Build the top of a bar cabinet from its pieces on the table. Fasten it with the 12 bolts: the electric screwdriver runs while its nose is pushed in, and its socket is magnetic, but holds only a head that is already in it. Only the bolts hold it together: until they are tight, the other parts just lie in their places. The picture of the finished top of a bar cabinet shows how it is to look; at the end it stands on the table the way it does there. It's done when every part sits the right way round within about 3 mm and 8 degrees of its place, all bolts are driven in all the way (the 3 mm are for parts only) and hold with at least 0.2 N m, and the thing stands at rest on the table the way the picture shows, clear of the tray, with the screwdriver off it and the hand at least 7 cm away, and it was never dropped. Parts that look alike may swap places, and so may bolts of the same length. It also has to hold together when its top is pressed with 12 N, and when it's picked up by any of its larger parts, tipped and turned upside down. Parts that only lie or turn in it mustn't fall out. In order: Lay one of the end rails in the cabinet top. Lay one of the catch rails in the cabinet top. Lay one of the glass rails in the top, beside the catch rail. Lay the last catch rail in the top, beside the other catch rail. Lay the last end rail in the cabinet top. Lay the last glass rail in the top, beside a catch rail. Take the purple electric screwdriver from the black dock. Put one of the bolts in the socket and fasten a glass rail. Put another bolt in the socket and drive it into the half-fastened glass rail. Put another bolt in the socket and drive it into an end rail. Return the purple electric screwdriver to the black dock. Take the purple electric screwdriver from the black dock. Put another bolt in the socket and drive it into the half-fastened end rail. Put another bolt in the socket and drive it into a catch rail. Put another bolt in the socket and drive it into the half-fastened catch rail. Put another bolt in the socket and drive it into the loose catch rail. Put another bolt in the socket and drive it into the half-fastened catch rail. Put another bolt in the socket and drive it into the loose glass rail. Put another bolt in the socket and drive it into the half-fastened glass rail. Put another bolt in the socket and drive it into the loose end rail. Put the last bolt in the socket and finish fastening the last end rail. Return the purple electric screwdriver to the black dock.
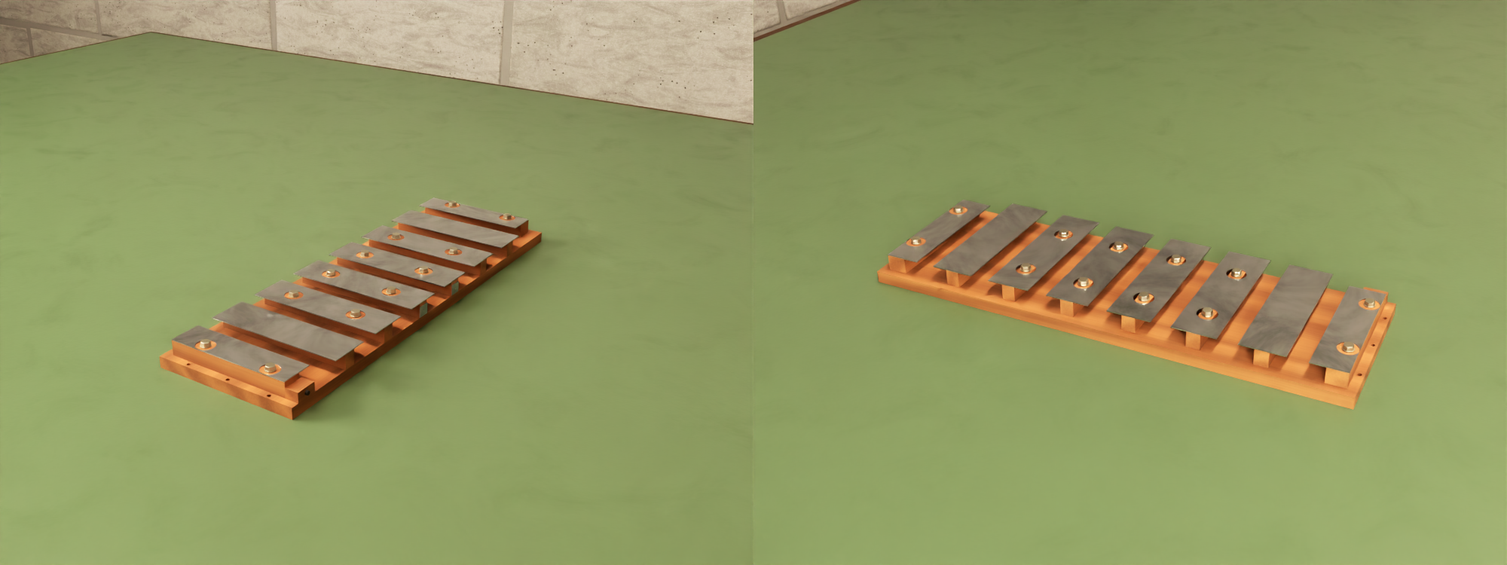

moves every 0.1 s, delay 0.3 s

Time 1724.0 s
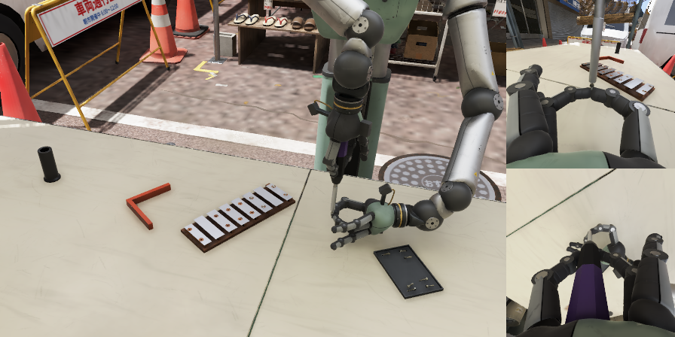C533 R548648473499600502562499578022t500478644i523587642m500518645r477578645e511547533 L547683473400499498498499600000t500508629i523422645m500494630r477416643e649638533

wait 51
R500499501
R500500501
R499502502
R499502502
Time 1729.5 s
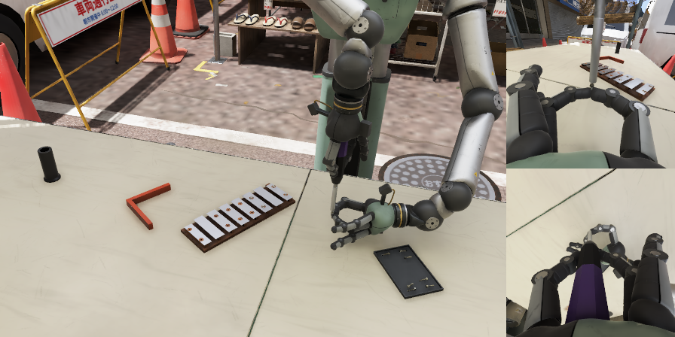C533 R548648473499600502562499578022t500478644i523587642m500518645r477578645e511547533 L547683473400499498498500600000t500508629i523422645m500494630r477416643e649638533

R499501501
R499499501
hold
hold
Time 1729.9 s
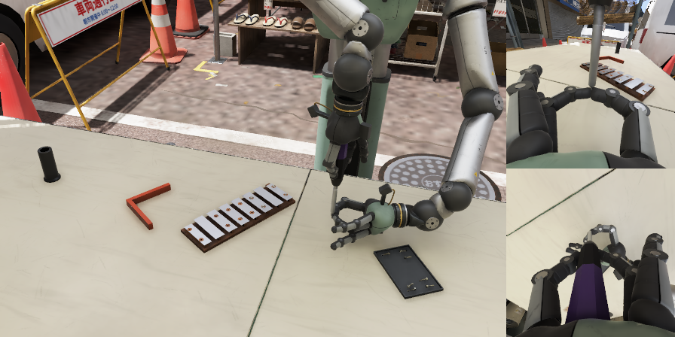C533 R548649473499600502562499578022t500478644i523587642m500518645r477578645e511548532 L547683473400500498498500600000t500508629i523422645m500494630r477416643e649638533

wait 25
R500499502
hold
hold
hold
R499497502
R499496502
hold
hold
hold
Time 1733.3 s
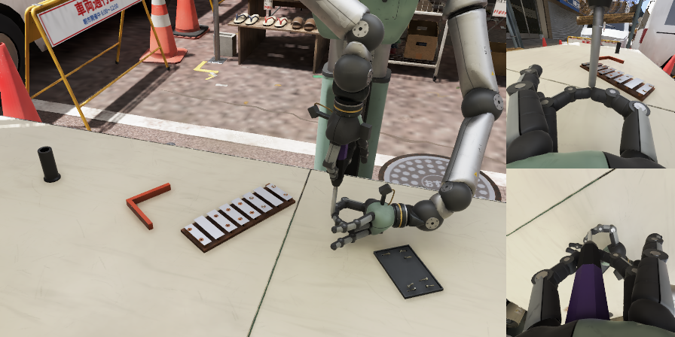C533 R548649473499600502562499578022t500478644i523587642m500518645r477578645e511548532 L547683473400499498498500600000t500508629i523422645m500494630r477416643e649638533

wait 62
Lr500495497
Lt500499499m500503498r500498499
Lt500501500m500500501r500501500
Lm500499500r500502501
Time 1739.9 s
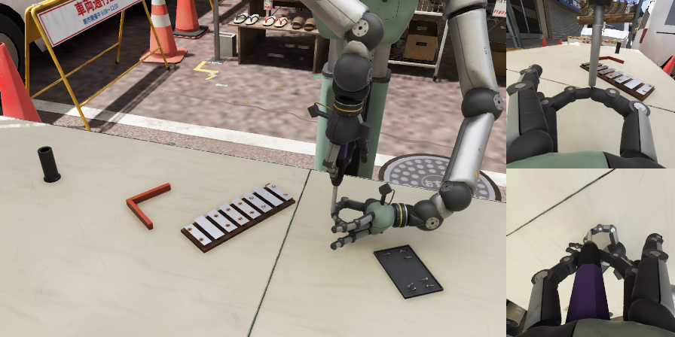C533 R548649473499600502562499578022t500478644i523587642m500518645r477578645e511548532 L547683473400499498498500600000t500508629i523422645m500494630r477416643e649638533

Lt500501500
Lt500502500m500498500
Lt500504500i500488494m500495500r500491494
Lt500503500i500484491r500488492
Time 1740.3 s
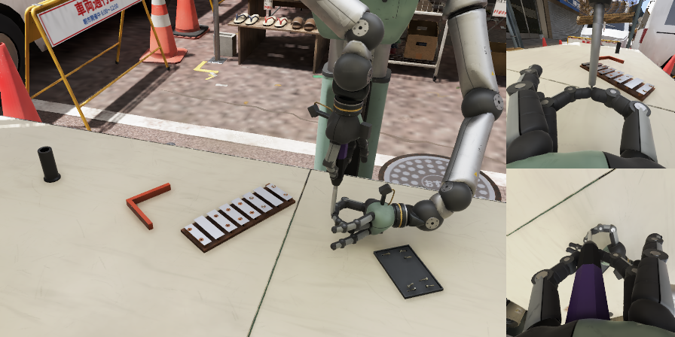C533 R548649473499600502562499578022t500478644i523587642m500518645r477578645e511548532 L547683473400500498498499600000t500509629i523422645m500494630r477417643e649638533

Li500481488
Lr500490493
Li500491493r500493494
Li500495495r500495495
